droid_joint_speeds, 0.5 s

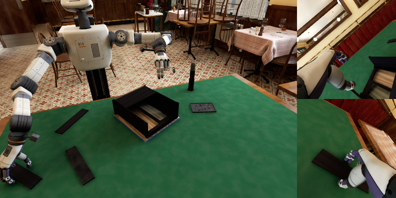R joints 63 29 -57 48 28 -69 63, 749 -382 779, 0 1 -100, 72 -69 -1, 63, tips 15 8 124, 24 85 125, 6 86 125, -10 40 66, -21 39 60. L joints 29 84 -23 121 59 -36 33, 558 340 1022, 48 -13 -87, -84 22 -50, 70, tips 15 -5 124, 24 -89 125, 6 -89 125, -10 -40 66, -21 -39 60. Torso joints 621. Base. Camera 1359 39 1441, -80 23 -55, 30 95 -4

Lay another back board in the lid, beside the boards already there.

[-0.01, -0.01, 0.01, -0.02, -0.01, 0.02, 0.00, 0.35, 0.000, 0.000, 0.000, 0.000, 0.000, 0.000, 0.000, 0.000, 0.000, 0.000, 0.000, 0.000, 0.000, 0.000, 0.000, 0.00, 0.00, 0.00, 0.00, 0.00, 0.00, 0.00, 0.28, 0.000, 0.000, 0.000, 0.000, 0.000, 0.000, 0.000, 0.000, 0.000, 0.000, 0.000, 0.000, 0.000, 0.000, 0.000, 0.000, 0.000, 0.000, 0.000]
